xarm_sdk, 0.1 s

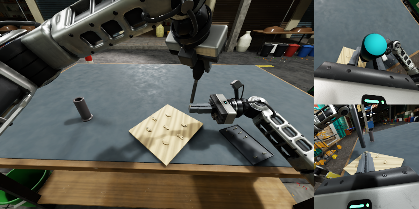R 461 -106 109, 0 100 -7, 100 0 0, 2. L 466 -101 263, 58 -41 -71, -57 -82 0, 35. Base. Camera 127 4 378, 79 4 -61, 5 -100 0
right.set_servo_cartesian([460.9, -105.7, 109.2, -177.4, -86.2, 87.5])
right.set_gripper_position(18)
left.set_servo_cartesian([465.7, -100.7, 262.6, 179.8, -45.1, -34.9])
left.set_gripper_position(268)
base.move(0.0, 0.0, 0.0)

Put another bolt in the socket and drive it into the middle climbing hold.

right.set_servo_cartesian([460.7, -105.7, 109.3, -177.7, -86.2, 87.8])
right.set_gripper_position(37)
left.set_servo_cartesian([465.6, -99.7, 255.6, 179.8, -45.1, -34.9])
left.set_gripper_position(0)
base.move(-0.1, 0.0, 0.0)
